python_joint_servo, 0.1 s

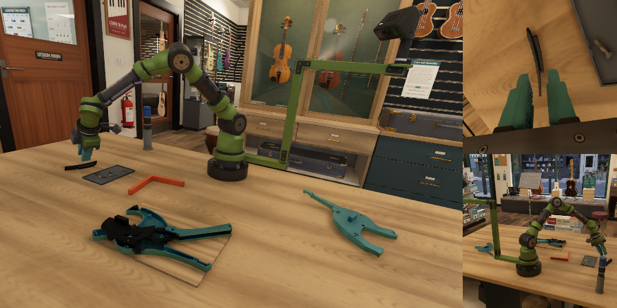R joints 25 44 -30 91 -25 42 -26, 288 -448 68, -18 -49 -85, 29 80 -52, 20. Camera 854 318 388, -89 -32 -31, -37 93 9
arm.servo_j([0.443, 0.760, -0.520, 1.591, -0.432, 0.729, -0.449])
arm.gripper.move(0.020)

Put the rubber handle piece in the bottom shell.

arm.servo_j([0.448, 0.771, -0.520, 1.585, -0.428, 0.728, -0.444])
